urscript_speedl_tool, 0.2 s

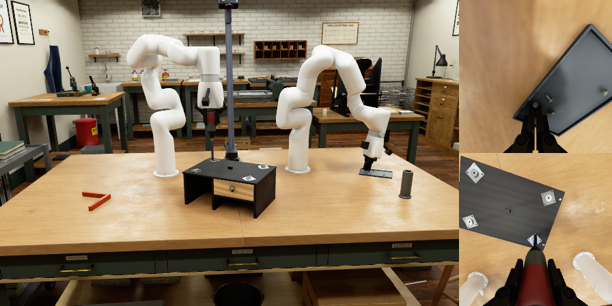R -77 264 1428, -1 100 -2, -99 0 16, 36. L 676 555 1686, -18 98 -3, 16 0 -99, 2. Camera 585, 0 27 96, 100 1 0

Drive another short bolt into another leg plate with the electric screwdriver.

speedl(in_tool([-0.001, 0.002, -0.005, 0.00, 0.00, 0.00]), a=5) # right
rq_move(255) # right
speedl(in_tool([0.000, 0.000, 0.000, 0.00, 0.00, 0.00]), a=5) # left
rq_move(255) # left
